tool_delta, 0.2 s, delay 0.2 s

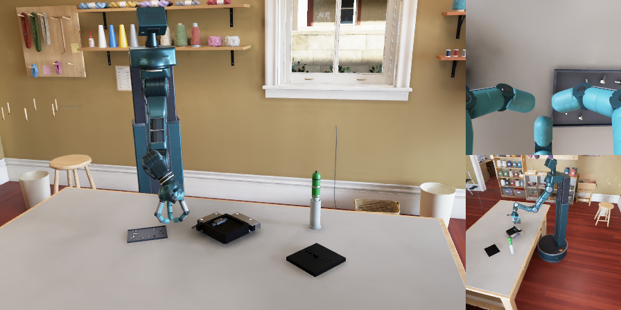R -250 734 1486, -5 100 -7, -96 -3 27, 20, tips 0 -18 136, 16 9 137, -16 9 136. Base. Camera 1548, -1 30 95, 100 3 0

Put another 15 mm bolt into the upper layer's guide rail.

R536585515498504483501t500500500i500500500m500500500 B500500500
